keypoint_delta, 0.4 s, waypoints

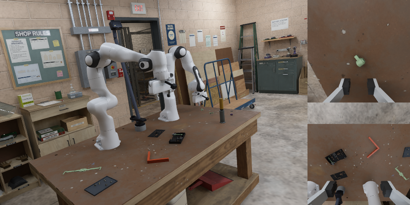R 27 261 1340, 0 100 0, -72 0 -69, 80. L 424 575 2280, 0 100 0, -79 0 -62, 30. Camera 643, -3 21 98, 99 13 0

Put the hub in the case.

R500500500 L503517504490499526511499473
